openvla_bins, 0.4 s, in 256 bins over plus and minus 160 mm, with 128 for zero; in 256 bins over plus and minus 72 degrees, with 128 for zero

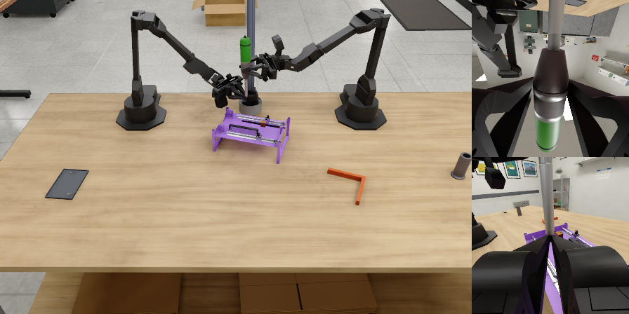R 34 -230 1543, 72 52 -45, -69 46 -56, 2. L 29 -324 1458, -97 10 -21, 22 60 -77, 36. Camera 956, -1 -78 -63

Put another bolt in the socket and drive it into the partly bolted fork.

128 128 127 128 128 127 0 127 131 129 128 129 127 101
